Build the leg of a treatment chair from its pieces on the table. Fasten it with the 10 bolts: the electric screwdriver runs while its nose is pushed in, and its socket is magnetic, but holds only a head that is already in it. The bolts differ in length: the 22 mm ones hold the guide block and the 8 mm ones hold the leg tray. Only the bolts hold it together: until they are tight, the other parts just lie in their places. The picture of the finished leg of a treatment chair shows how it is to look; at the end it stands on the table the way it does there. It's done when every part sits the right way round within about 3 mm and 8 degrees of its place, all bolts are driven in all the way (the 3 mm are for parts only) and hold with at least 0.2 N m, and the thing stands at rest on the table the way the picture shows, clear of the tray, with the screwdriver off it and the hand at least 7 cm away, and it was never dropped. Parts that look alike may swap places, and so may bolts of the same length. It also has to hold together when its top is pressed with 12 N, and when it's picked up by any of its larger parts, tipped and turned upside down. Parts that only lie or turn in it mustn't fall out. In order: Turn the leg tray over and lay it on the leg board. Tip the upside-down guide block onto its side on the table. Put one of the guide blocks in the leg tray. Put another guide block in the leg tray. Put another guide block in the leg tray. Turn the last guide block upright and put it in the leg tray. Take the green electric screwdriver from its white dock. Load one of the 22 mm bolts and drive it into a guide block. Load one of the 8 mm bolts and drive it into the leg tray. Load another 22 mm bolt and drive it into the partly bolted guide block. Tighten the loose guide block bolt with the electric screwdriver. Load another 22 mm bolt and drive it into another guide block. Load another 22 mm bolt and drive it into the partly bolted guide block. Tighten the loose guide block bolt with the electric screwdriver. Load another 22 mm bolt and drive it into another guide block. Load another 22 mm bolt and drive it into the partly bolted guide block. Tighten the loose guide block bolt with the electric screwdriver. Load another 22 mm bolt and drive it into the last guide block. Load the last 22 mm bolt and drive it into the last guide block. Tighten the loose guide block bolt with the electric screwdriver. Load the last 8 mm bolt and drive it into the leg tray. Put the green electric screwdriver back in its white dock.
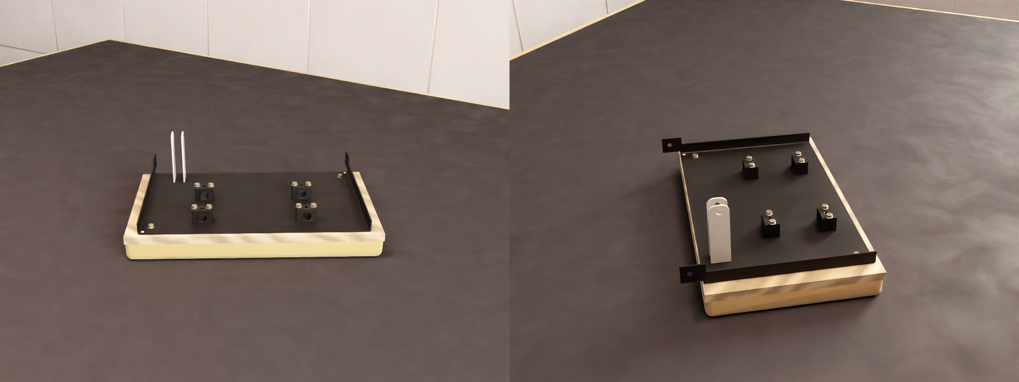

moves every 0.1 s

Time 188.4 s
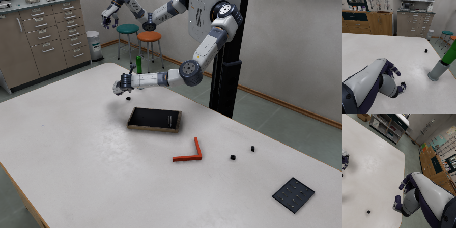C536 R406631645500600500416500445009t517530606i518565608m506544574r490540566l479539559e459640708 L433695573524579556591501459016t516475624i515431625m506457573r490459564l479460557e521641520

L535486470498524510500t499503500r500500502
R500500499 L540493468498528511500
L543497466498529512500
L544497465497530512500
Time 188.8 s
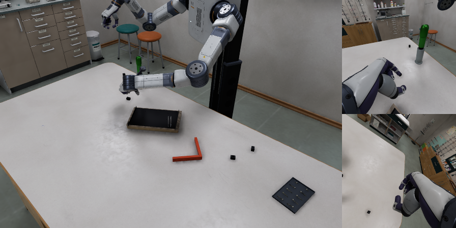C536 R406631645500600500416500445009t517530606i518565608m506544574r490540566l479539559e459640708 L448691561530585544571511430020t515478624i515429625m506456574r490459566l479461559e528639512

L543497465497530512500e516491483
L544496466497530512500
L544496466498530511500
L545496466497530511500
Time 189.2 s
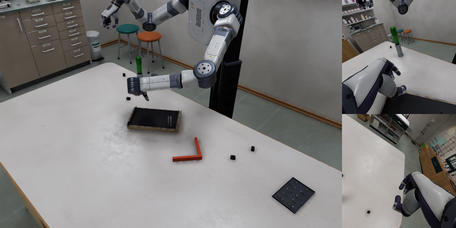C536 R406631645500600500416500445009t517530606i518565608m506544574r490540566l479539559e459640708 L465690547529591528537517409020t515478624i515429625m506456574r490459566l479461559e535635506

L546497465497530512500
L546496464497530512500e524486483
L545496465497530511500
L545495464497530511500
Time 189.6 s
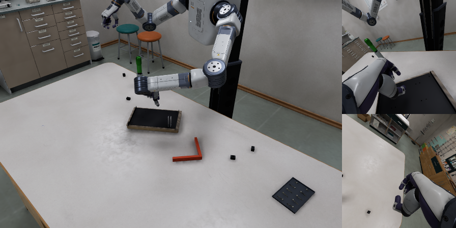C536 R406631645500600500416500445009t517530606i518565608m506544574r490540566l479539559e459640708 L480688534523596516501516401020t515478624i515429625m506456574r490459566l479461559e545630499

L544496465497530512500
L544496464497530512500
L545497465497530512500
L543497468498528510500
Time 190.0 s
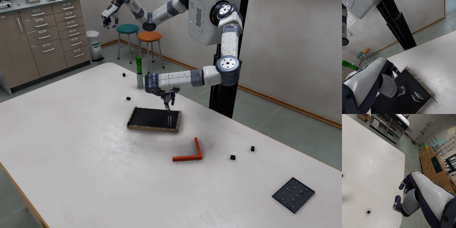C536 R406631645500600500416500445009t517530606i518565608m506544574r490540566l479539559e459640708 L498687518509600503456507411020t515478624i515429625m506456574r490459566l479461559e558625494

L535498475498523508500
L524498482498516506500
L512499490499508503500
L504500496
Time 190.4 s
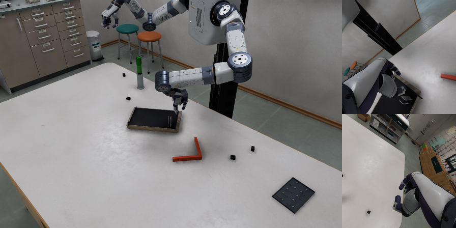C536 R406631645500600500416500445009t517530606i518565608m506544574r490540566l479539559e459640708 L508686511500600500436500423020t515478624i515429625m506456574r490459566l479461559e567620491

hold
hold
hold
L500500501 B499502503
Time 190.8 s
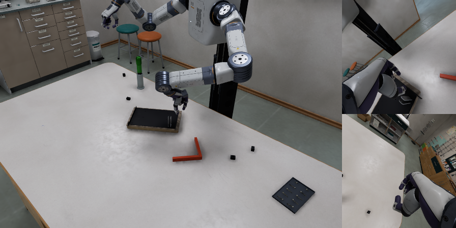C536 R406631645500600500416500445009t517530606i518565608m506544574r490540566l479539559e459640708 L509686510500600500436500423020t515478624i515429625m506456574r490459566l479461559e567620491

B496508514
B492518529
B488528545
B485536557
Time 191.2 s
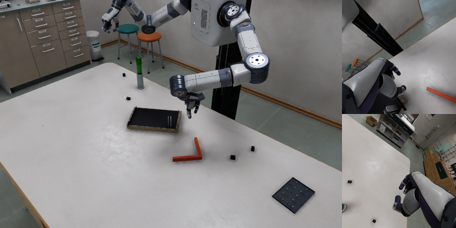C536 R411632623500600500422500437009t517530606i518565608m506544574r490540566l479539559e459640694 L528686500501600500444500417020t515478624i515429625m506456574r490459566l479461559e584620487

B485542566
B487545570
B489545570
R499500501 B491542565
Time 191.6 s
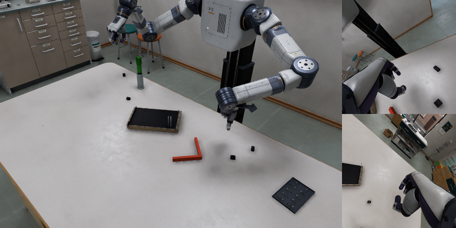C536 R430631577500600500437500422009t517530606i518565608m506544574r490540566l479539559e461640658 L569686480500600500462500408020t515478624i515429625m506456574r490459566l479461559e626620480

B495537556
B498529543
B499518528
B500507512
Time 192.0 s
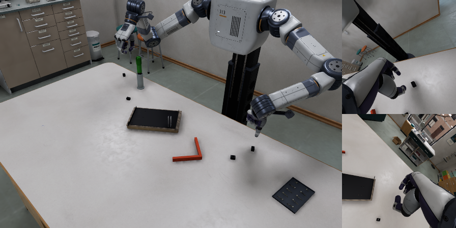C536 R444631553499600501446500416009t517530606i518565608m506544574r490540566l479539559e466639633 L592686472500600501472500404020t515478624i515429625m506456574r490459566l479461559e653620479

hold
hold
hold
hold
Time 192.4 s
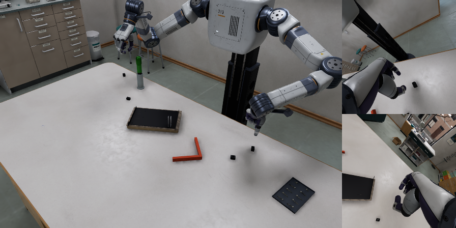C536 R442631554500600500446500416009t517530606i518565608m506544574r490540566l479539559e466640632 L591686473500600500473500404020t515478624i515429625m506456574r490459566l479461559e653620479

hold
hold
hold
hold
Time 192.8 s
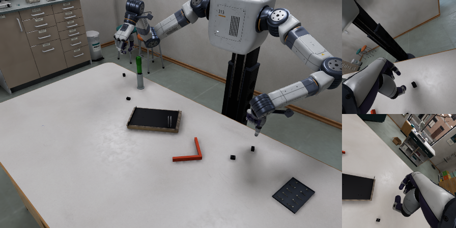C536 R443631553500600500446500416009t517530606i518565608m506544574r490540566l479539559e466640632 L592686473500600500473500404020t515478624i515429625m506456574r490459566l479461559e653620479

hold
hold
hold
hold
